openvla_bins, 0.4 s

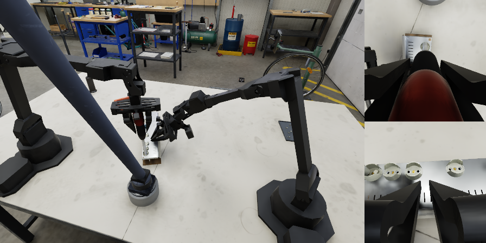R -117 72 764, -70 62 35, -14 -60 79, 9. L -141 26 632, 2 81 59, -99 10 -10, 34. Camera 571, 1 -80 -60

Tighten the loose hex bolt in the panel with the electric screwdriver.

128 128 128 128 128 128 36 128 128 128 128 128 128 91
